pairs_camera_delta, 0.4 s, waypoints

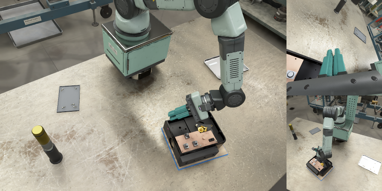R 110 75 809, -88 36 31, -43 -89 -18, 6. Camera 829, 8 -60 -80

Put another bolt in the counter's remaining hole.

position x=+98 y=+12 z=+15 rotation rx=-24.7 ry=-6.6 rz=+0.1 grip=-6
